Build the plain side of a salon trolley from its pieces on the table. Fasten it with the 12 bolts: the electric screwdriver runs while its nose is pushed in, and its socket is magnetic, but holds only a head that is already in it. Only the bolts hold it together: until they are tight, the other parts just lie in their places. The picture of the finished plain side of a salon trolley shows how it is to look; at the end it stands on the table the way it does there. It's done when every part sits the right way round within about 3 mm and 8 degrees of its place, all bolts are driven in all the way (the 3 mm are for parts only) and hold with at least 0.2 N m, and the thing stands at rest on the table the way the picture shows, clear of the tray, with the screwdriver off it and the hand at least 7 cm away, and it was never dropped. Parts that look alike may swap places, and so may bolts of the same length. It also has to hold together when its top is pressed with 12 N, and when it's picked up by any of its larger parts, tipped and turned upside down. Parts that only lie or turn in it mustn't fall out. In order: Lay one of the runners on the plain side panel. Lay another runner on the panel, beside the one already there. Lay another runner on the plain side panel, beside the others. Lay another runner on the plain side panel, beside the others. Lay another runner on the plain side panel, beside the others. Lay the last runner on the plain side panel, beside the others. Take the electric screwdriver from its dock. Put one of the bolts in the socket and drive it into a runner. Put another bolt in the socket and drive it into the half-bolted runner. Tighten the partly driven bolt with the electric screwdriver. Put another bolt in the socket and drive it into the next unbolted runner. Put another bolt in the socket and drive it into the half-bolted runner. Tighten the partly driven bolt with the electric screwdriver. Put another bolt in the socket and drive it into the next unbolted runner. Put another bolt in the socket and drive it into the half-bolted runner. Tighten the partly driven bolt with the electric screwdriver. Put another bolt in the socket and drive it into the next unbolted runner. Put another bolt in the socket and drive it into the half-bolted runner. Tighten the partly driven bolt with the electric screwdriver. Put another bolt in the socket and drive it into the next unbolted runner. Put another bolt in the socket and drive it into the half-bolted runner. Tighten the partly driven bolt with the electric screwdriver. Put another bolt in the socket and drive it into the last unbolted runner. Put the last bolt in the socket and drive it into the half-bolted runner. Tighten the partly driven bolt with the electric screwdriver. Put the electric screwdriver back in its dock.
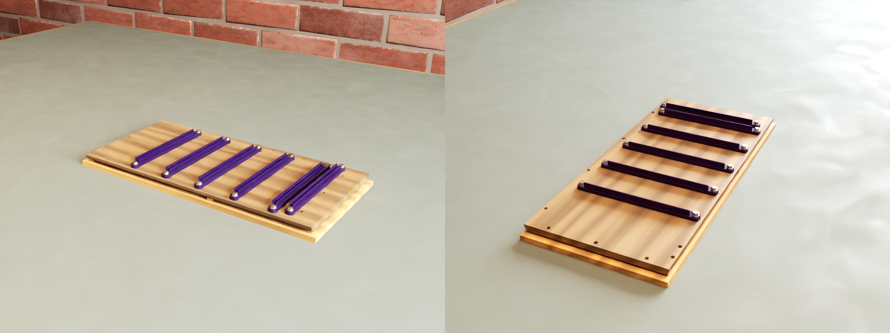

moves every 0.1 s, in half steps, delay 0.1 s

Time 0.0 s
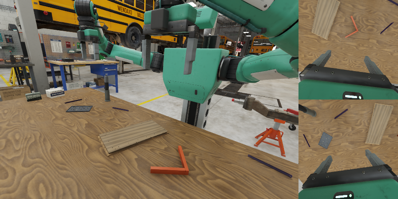C520 R424512430501600500577499436110e421498514 L509513335500600500577500436110e592497321

R503498501 L503498501
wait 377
L503500501
hold
Re498492501
hold
R504500500e499488503
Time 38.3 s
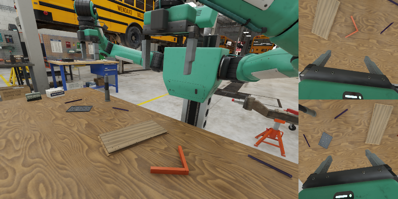C520 R424512430501600500577499436110e421497514 L508512335500600500577500436110e592497320

hold
Re498482505 Le505488496
Re499478507
Re496476506 L504498500e506484495
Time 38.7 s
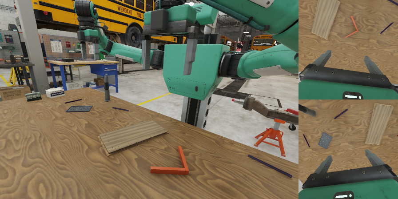C520 R424512429501600500577499436110e421494515 L508513335500600500577500436110e593495320

Re498480505 L504502500e506488495
R503500501e498476505 Le505484496
Re498476505 Le505484496
Re498472505 Le505482496
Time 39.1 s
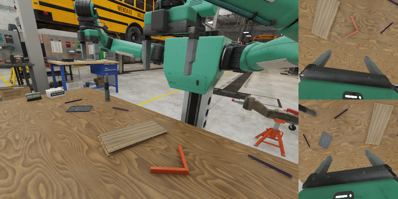C520 R424513430501600500577499436110e421489517 L509513335500600500577500436110e594491319

Re498472505 Le505482496
Re500472504 Le505480497
Re500470504 Le505480497
Re499470503 Le504480498
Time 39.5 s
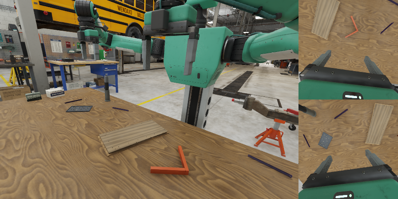C520 R424513430501600500577499436110e421481520 L509513335500600500577500436110e596485318

Re499468503 Le504478498
Re499470503 Le504480498
Re498472501 Le504480498
Re498472501 Le504482498
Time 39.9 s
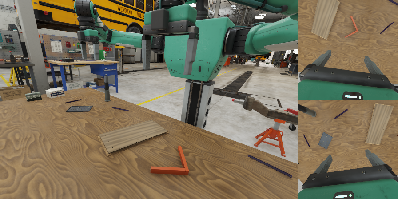C520 R424513430501600500577499436110e421474521 L509513335500600500577500436110e597480317

R503496501e498472501 Le502482499
Re500472500 L503498501e502482499
Re499476498
Re498478496
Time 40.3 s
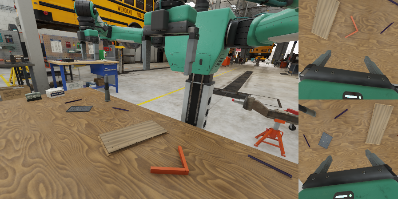C520 R424513430501600500577499436110e421470522 L509513335500600500577500436110e598477317

L503496501
Re498482496
hold
Re498482496
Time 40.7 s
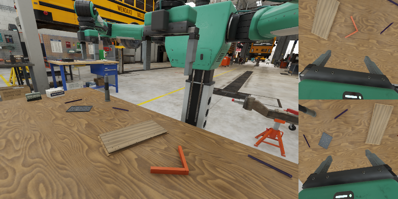C520 R424513430501600500577499436110e421465523 L509513335500600500577500436110e599472317

R503496501
L503496501
hold
hold
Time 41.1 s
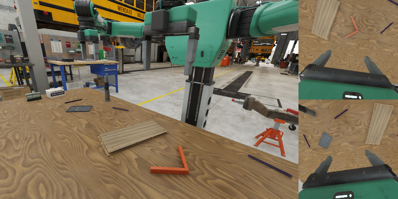C520 R424513430501600500577499436110e421463523 L509513335500600500577500436110e599472317

hold
hold
hold
R504498500
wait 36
B499494500
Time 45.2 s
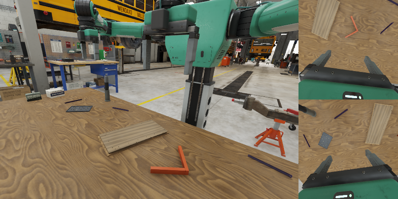C520 R424512430501600500577499436110e421463523 L509513335500600500577500436110e599471317

B497481500
B496468500
B496464500
B496472499
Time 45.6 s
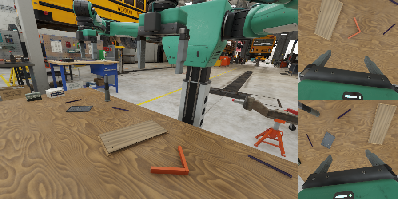C520 R418512436500600500577500436110e416463528 L503513342500600500577500436110e594471323

B498486499
hold
hold
hold
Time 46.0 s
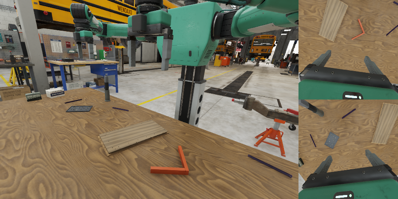C520 R414512441501600500577499436110e410463534 L498513346500600500577500436110e589471328

hold
hold
hold
hold
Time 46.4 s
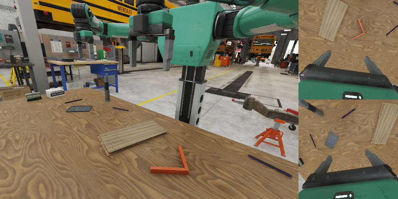C520 R413513442501600500576499436110e411463534 L498513347500600499577499436110e589471328

hold
hold
hold
hold
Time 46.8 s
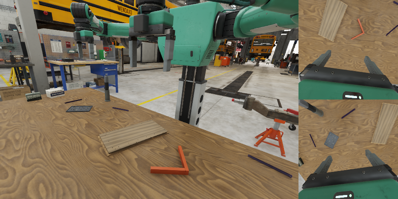C520 R414512441501600500577499436110e411463534 L498513346500600500577500436110e589471328

hold
hold
hold
hold
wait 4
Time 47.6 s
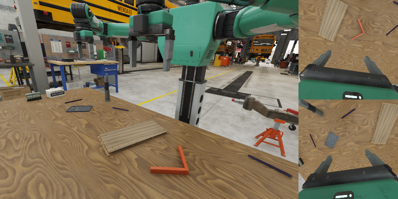C520 R413512441501600500577499436110e411463534 L498513346500600500577500436110e589471328

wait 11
R506504504500502500500
R511520510500510500500
R520540519500520500495
R532560529500532500500
R540574536500540500486
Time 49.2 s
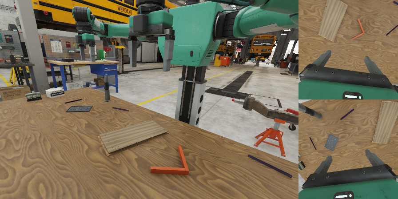C520 R416519444501600500569499427105e412466538 L498513346500600500577500436110e589471328

R540578536500542500500
R540580536500542500491
R540582536500542500500
R540580538500542500491
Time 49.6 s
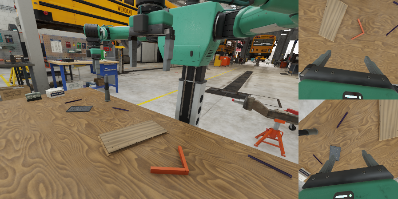C520 R425537452501600500542500409087e414471544 L498513346500600500577500436110e589471328

R541580540500540500500
R540580541498540501491e507512514
R540580541498542501500
R540578538500542500490
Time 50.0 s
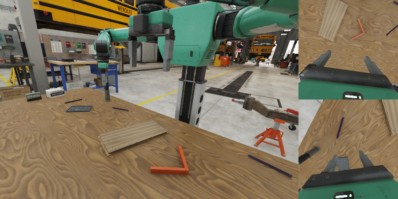C520 R433556461501600500511500401069e416475549 L498513347500600500577500436110e588472328

R542580537502542499500
R543580535500540500491
R540582536500540500500
R533582533500534500490
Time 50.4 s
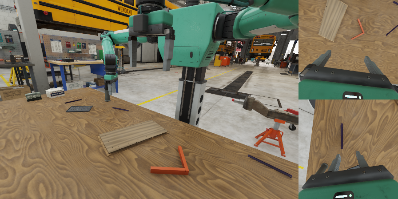C520 R442574469501600500480500402050e416480549 L498513346500600500577500436110e588472328

R521584521498522501500
R509580509498512501500
R504558503
R502532499
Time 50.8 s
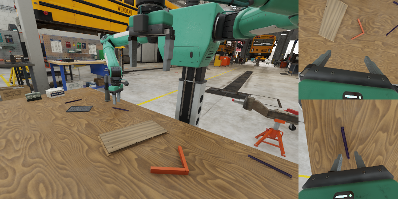C520 R445593473501600500465500406040e416487544 L498513346500600500577500436110e588472328

R502514499
R503502501
hold
hold
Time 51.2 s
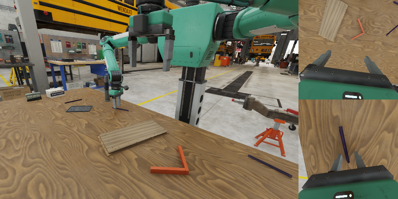C520 R445596472501600500465500406040e416488544 L498513346500600500577500436110e588472328

hold
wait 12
R502504504501500502500
R504512509501498502485
R504516509
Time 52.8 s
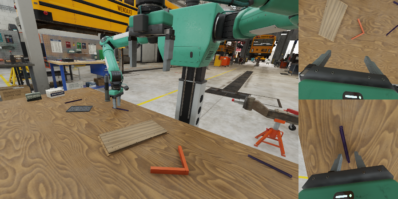C520 R445597473500600500465500406040e416488544 L498513346500600500577500436110e588472328

R503518507500500500481
R502516504
R503510501
R502506499
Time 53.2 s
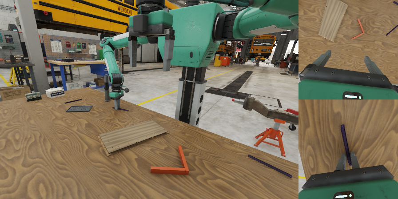C520 R446601474500600500465500406018e416490543 L498513346500600500577500436110e588472328

hold
R502500499500500500495
hold
R503500501
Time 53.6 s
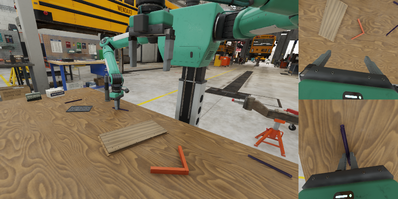C520 R446601474500600500465500406012e416491543 L498513346500600500577500436110e588472328

R503500501500500500496
hold
hold
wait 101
R503492501 L500502504502496504500
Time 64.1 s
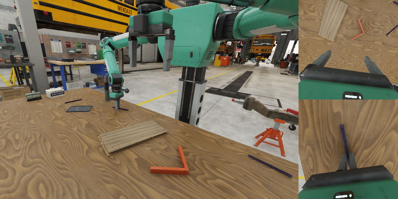C520 R446601474500600500465500406008e416491543 L498513346500600500577500436110e588472328

R502474499 L493510512505488511500
R503452492499498498500 L484520521511476519495
R506434480495498489500 L474532534521464530500
R509432458488498479500 L469540542530456535489
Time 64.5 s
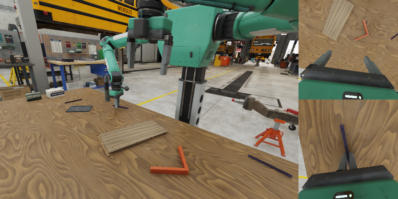C520 R446594473502600499466500406008e416486546 L495516350489599505584512447105e592478328

R512450428481496465500 L465542543535454536500
R514468409475494457500 L464544541537454536490
R513470403471494454500 L463542542542456533500
R513468403471494454500 L465540543546458531489
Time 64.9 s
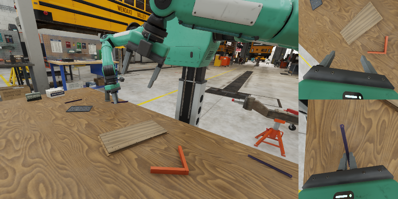C520 R448584456529594484468494405008e415485543 L487526359459589522589544486084e600494330

R518466403469494455500 L465540543548460530500
R517466405469496455500 L466540541551464529489
R512464405469496455500e494540450 L465538539555468527500
R511462406468496456500 L464538540556470524489
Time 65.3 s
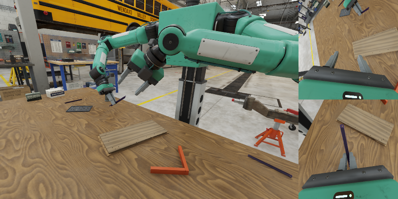C520 R451576435560573467468484407008e413492533 L479535369434566536575559530062e607511337

R511460406468498456500 L466536541558474523500
R511462408467498454500 L466534541560478522490
R510462409468498456500 L463534542556482520500
R508462410468498456500 L456534543548486517489
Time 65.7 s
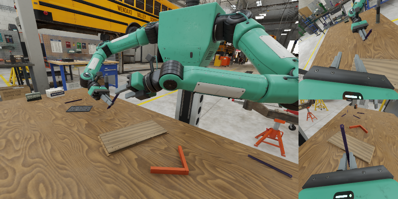C520 R452568414580539455463473411008e415507521 L470543377418535545557547567041e608530348

R508462410468500456500 L447526538529492510500
R506464415469500457500 L448516531512498506500
R506464420469500459500e541564409 L461508525
R504468429474502464500 L477504518500500500500
